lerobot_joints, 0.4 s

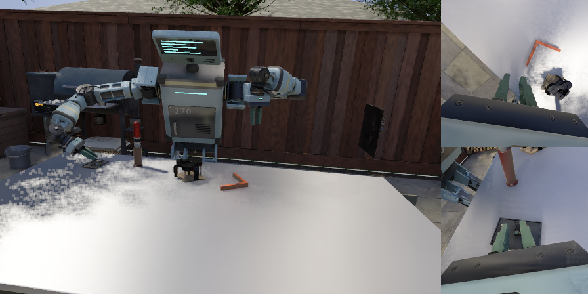R joints 73 82 -75 78 -36 82 -122, 365 -458 43, -12 81 -57, 99 14 0, 23. L joints 132 66 -86 118 103 -103 85, 422 323 271, 0 0 -100, 52 -86 0, 22. Torso joints 394. Base. Camera 1736 172 522, -96 0 -28, -2 100 5
{"right_j1.pos": 72.8, "right_j2.pos": 81.7, "right_j3.pos": -75.1, "right_j4.pos": 78.3, "right_j5.pos": -35.9, "right_j6.pos": 82.1, "right_j7.pos": -121.6, "right_grip.pos": 21, "left_j1.pos": 131.7, "left_j2.pos": 66.4, "left_j3.pos": -85.6, "left_j4.pos": 118.1, "left_j5.pos": 103.3, "left_j6.pos": -102.5, "left_j7.pos": 84.5, "left_grip.pos": 20, "t1.pos": 394.2, "forward.pos": 0.0, "left.pos": 0.0, "turn_left.pos": 0.0}

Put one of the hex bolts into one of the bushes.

{"right_j1.pos": 77.6, "right_j2.pos": 81.7, "right_j3.pos": -81.5, "right_j4.pos": 80.1, "right_j5.pos": -35.3, "right_j6.pos": 79.4, "right_j7.pos": -121.6, "right_grip.pos": 0, "left_j1.pos": 132.0, "left_j2.pos": 66.4, "left_j3.pos": -85.4, "left_j4.pos": 118.0, "left_j5.pos": 103.5, "left_j6.pos": -102.8, "left_j7.pos": 84.6, "left_grip.pos": 20, "t1.pos": 392.5, "forward.pos": 0.0, "left.pos": 0.1, "turn_left.pos": 0.0}
